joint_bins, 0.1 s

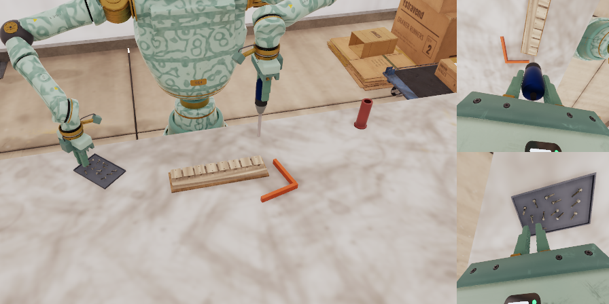R joints 60 80 -83 110 -129 74 -119, 362 -427 795, 0 0 -100, 74 68 0, 13. L joints -56 147 70 103 139 -97 5, 470 141 1057, 0 -1 -100, -100 -1 0, 37. Torso joints 311. Base. Camera 1365 -165 1711, -71 16 -69, 22 98 0

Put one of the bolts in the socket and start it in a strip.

127 127 128 127 127 127 129 30 128 128 128 128 128 128 128 63 128 128 128 128
